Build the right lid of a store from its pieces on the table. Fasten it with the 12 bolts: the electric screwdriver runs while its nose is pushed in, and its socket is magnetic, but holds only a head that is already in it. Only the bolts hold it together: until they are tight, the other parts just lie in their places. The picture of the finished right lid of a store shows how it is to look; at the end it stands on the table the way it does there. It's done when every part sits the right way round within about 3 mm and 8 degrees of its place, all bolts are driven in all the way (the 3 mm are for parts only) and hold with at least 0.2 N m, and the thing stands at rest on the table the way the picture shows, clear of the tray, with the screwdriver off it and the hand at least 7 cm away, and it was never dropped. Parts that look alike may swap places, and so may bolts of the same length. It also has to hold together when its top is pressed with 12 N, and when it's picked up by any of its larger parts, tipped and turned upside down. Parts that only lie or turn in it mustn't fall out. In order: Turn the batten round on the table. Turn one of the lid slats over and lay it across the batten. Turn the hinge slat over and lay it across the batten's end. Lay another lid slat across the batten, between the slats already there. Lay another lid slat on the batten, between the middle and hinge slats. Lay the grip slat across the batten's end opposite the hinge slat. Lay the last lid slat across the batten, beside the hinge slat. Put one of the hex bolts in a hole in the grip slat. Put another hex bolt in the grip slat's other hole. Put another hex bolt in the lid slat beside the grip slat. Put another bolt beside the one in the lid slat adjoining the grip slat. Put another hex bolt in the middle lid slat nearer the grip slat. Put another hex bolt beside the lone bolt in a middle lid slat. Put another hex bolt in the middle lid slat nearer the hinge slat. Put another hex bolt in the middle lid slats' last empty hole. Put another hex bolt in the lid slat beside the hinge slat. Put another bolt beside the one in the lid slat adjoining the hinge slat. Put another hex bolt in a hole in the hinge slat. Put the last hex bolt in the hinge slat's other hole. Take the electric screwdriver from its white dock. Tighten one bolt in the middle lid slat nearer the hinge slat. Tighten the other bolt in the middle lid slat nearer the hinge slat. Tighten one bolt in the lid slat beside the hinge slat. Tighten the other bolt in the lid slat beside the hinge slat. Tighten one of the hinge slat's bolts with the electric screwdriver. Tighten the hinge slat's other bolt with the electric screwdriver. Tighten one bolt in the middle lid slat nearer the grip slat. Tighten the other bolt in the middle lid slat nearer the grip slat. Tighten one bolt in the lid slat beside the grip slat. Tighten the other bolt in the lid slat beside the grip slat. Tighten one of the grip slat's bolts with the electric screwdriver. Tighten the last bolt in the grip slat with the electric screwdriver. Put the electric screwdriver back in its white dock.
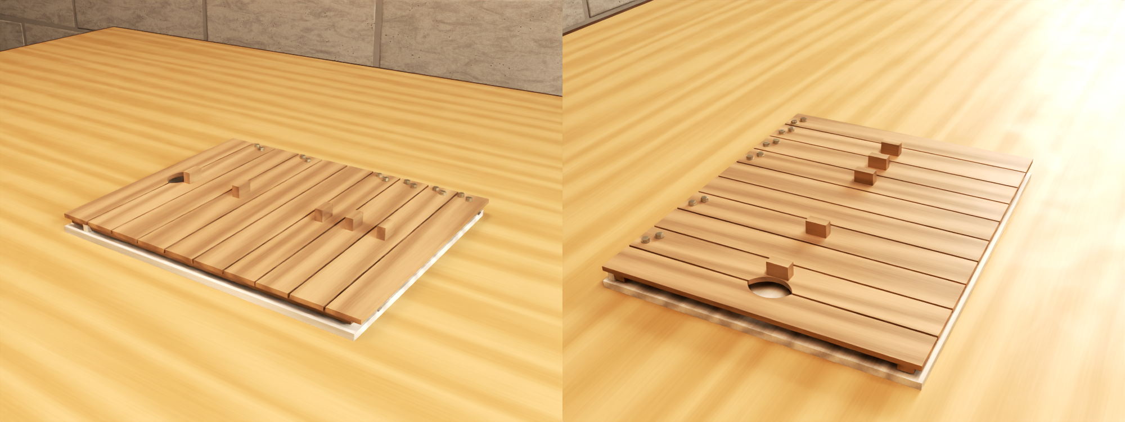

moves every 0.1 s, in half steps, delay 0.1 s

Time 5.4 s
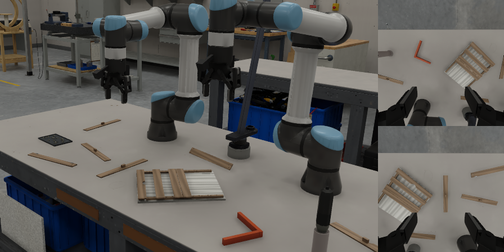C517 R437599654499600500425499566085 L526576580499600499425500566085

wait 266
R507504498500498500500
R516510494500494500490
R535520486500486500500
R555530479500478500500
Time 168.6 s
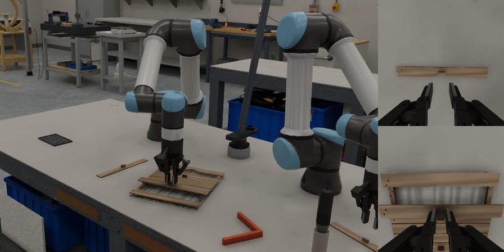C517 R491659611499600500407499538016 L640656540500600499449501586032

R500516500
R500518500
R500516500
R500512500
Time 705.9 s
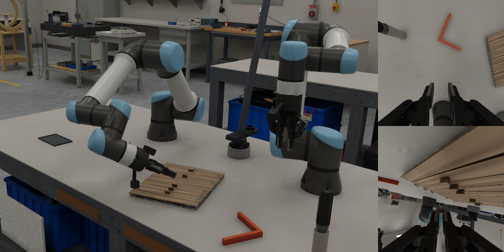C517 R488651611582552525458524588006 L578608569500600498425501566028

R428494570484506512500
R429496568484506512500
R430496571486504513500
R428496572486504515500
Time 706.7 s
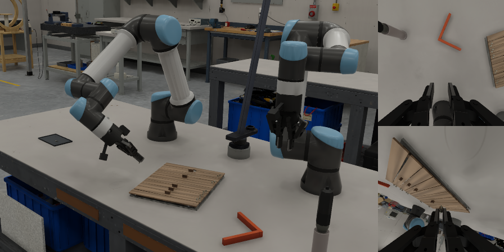C517 R457649643572569505461535585006 L578608569500600498425501566028

R426500572490504516500
R428500570492504516500
R426500570492504516500
R426502570494506517500
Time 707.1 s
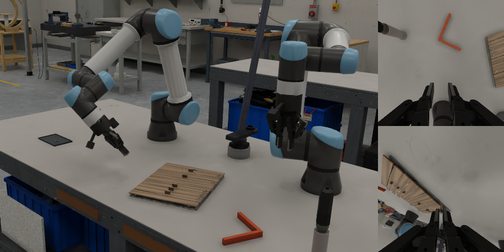C517 R442649657565576498460537584006 L578608569500600498425501566028

R426504570495506519500
R426504570495504519500
R426504572495504517500
R426502572497506518500
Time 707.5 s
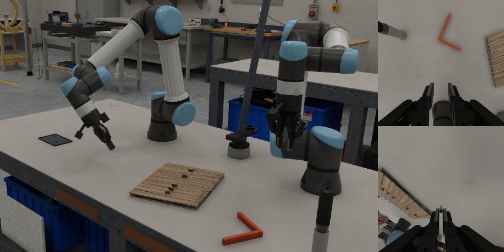C517 R427650672554583491459536584006 L578608569500600498425501566028

R426502570499506518500
R426504572499506518500
R426506572499506518500
R426506572501506519500
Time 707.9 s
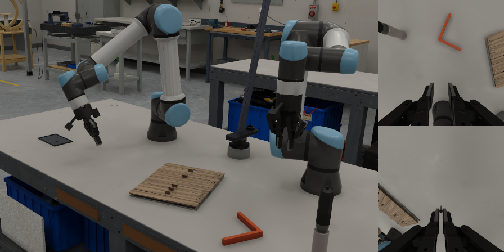C517 R409651690541590486459532585006 L578608569500600498425501566028

R426506572501506519500
R426508572503506519500
R426508572503506519500
R426506570504506517500
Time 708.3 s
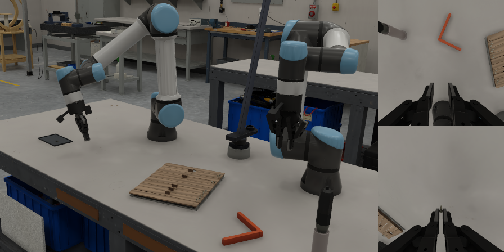C517 R395652704530594485459526587006 L578608569500600498425501566028

R424506571506506518500
R423508573508506518500
R423510573508508517500
R424510571508508517500
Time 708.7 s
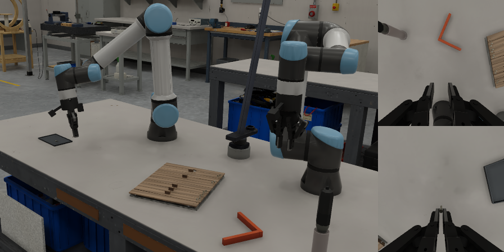C517 R379654720517598487461518590006 L578608569500600498425501566028

R424510571508508517500
R423510573510508517500
R424510571510508517500
R426512572511508515500
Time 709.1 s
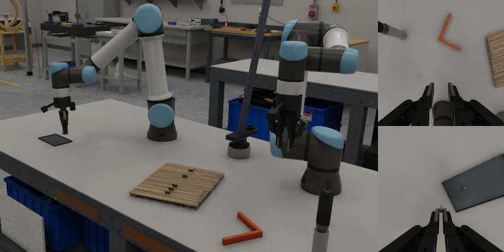C517 R361656738503600493466508594006 L578608569500600498425501566028

R431516567511508513500
R445522552509506513500
R459528537506504510500
R477530519
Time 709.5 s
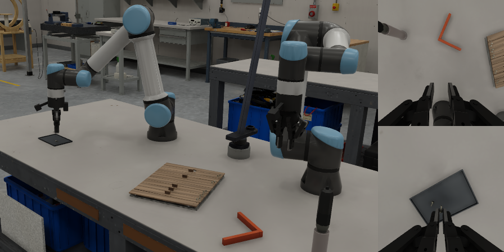C517 R350661750495600499470500595006 L578608569500600498425501566028

R490530508501502502500
R496522501
R498514499
hold
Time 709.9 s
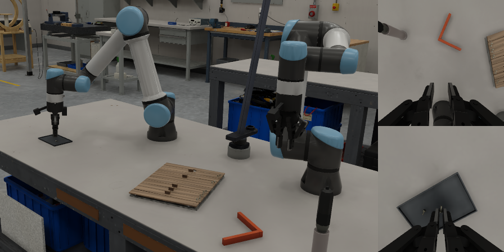C517 R348666751495600500471499596006 L578608569500600498425501566028

hold
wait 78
R500502500
R500506500
R500510500
